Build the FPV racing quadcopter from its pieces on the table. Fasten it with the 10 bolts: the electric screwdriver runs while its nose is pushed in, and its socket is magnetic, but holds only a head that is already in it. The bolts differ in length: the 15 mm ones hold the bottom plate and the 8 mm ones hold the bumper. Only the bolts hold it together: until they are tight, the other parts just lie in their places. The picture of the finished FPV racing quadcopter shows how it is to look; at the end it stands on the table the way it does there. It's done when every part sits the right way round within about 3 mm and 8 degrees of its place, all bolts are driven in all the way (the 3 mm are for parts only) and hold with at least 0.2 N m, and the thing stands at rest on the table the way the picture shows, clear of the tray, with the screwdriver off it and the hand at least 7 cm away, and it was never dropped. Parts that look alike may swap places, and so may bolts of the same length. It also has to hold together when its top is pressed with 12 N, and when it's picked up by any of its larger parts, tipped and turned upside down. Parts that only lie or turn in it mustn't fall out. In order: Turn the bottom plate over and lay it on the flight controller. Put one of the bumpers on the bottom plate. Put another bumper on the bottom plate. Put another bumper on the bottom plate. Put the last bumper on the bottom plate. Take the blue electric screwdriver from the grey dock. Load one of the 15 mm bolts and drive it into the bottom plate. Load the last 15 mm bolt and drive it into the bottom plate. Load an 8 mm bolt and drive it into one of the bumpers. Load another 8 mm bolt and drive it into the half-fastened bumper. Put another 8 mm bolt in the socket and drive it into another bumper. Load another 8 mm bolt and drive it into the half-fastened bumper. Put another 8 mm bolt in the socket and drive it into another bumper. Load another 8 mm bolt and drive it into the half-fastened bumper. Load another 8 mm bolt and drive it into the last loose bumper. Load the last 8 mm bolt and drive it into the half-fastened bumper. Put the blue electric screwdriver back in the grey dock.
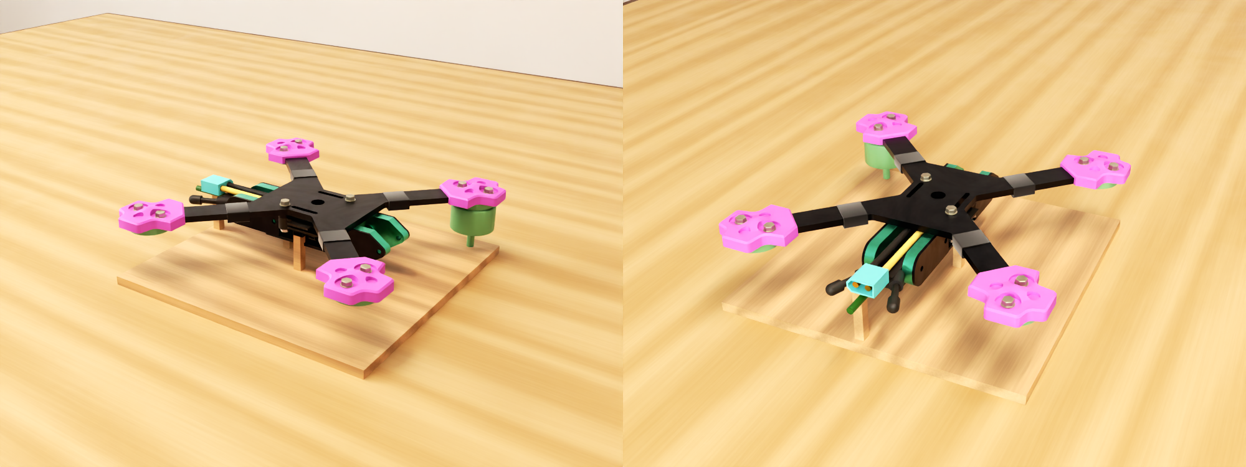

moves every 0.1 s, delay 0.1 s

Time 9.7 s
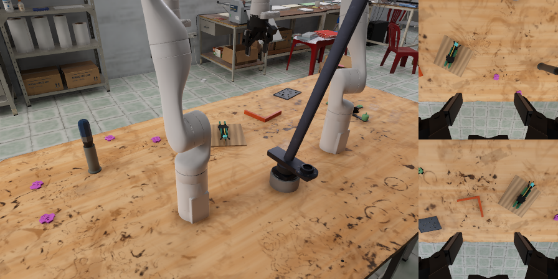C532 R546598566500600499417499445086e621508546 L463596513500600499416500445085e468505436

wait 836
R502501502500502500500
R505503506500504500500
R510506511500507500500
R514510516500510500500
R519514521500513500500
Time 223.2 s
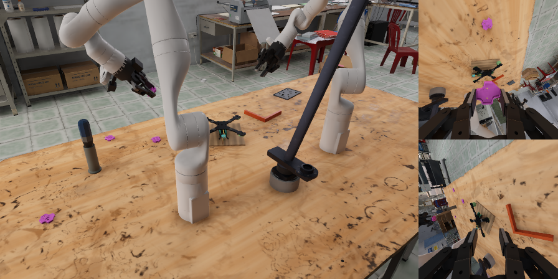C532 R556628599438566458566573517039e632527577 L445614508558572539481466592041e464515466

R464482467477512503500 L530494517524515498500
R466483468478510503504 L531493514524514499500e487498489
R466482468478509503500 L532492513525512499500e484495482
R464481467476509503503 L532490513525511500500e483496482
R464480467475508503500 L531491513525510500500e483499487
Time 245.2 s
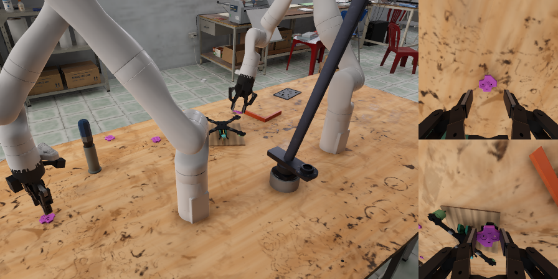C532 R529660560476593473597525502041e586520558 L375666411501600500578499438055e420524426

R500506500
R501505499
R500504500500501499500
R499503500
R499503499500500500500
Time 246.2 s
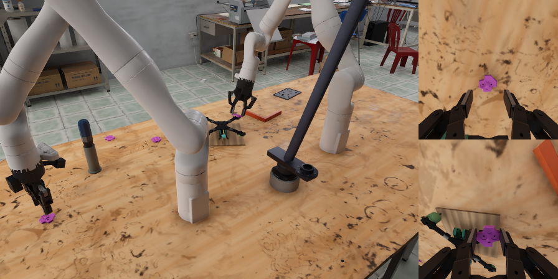C532 R528663559477594474597525501041e584522559 L375666411501600500578499438055e420524426

hold
R498500498
hold
R499500497501500499500
R499501497503500497500
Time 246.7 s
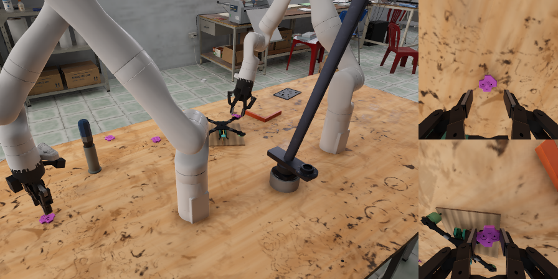C532 R528663559477594474597525501041e584522559 L375666411501600500578499438055e420524426

R499502497505500495500
R498502497507500493500
R498502497508500493500
R499501498507499493500
R499501498507499494500
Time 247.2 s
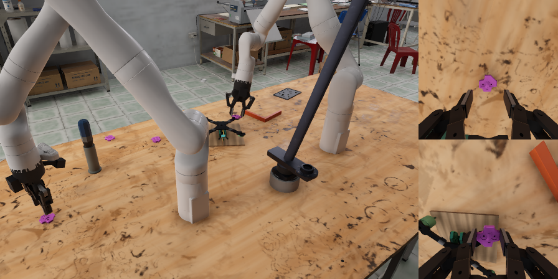C532 R527664558485598484599515503041e577520549 L375666411500600500578499438055e421524426

R499502498506500494500
R499502498506500495500
R500501499505500495500
R500501499504500496500
R500501499504500497500
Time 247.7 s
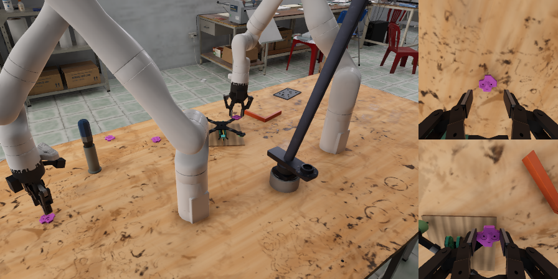C532 R527665557495600495600505505041e569520538 L375666411501600500578499438055e421524426

R500501500503500498500
R501501500502500498500
R501501501
hold
hold
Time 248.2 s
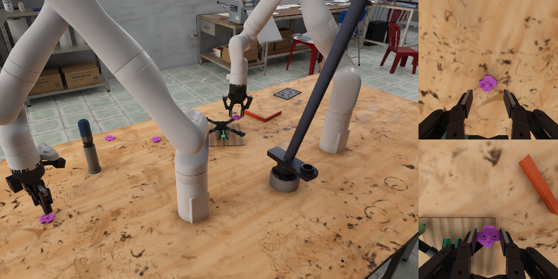C532 R527665557499600500600501505041e566521533 L375666411501600500578499438055e420524426

R501501501
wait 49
R501501501500500500509
hold
R501501501500500500514
R501501501500501499511
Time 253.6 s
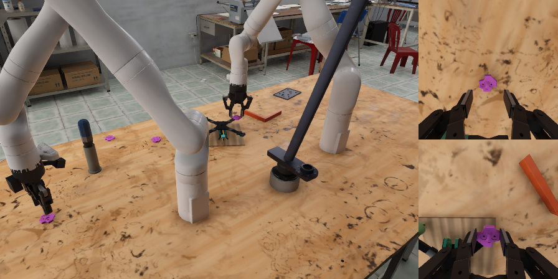C532 R527665557499600499600501505041e567521534 L375666411501600500578499438055e420524426

hold
hold
hold
R500497500
R500494500
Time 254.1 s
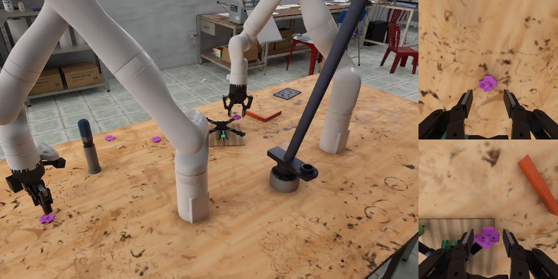C532 R527665558500600499600500504052e566521534 L375666411501600500578499438055e420524426

R500490502500499501500
R503488504500497500500
R508485509500496500500
R514484514500494500500
R520484521500490500500
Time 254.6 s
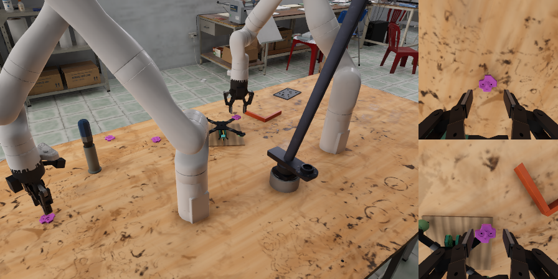C532 R529660559499600499600501508052e571518533 L375666411501600500578499438055e420524426

R526486526500487500500
R531490534500486500500e530494525
R533494537500485500500e533497533
R533497538500484500500
R531499536500484500491e525501524
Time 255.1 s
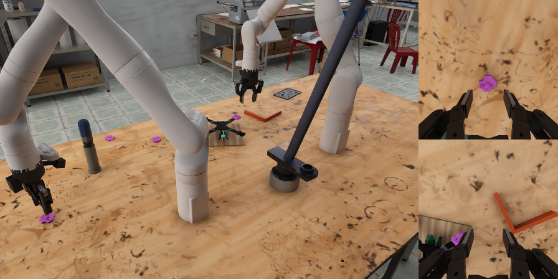C532 R543654575499600499595501531052e585515544 L375666411501600500578499438055e420524426

R532501536500484500500e528503529
R533501538500484500472e535505533
R534500539500484500500e536506530
R534500538500484500485
R534500537500484500500
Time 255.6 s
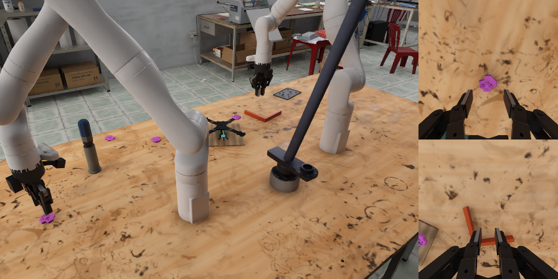C532 R560653595499600500581501558024e601516559 L375666411501600500578499438055e420524426

R533499536500484500500
R534499534500485500500
R533499535500485500500
R534499536500484500500
R536500537500484500500
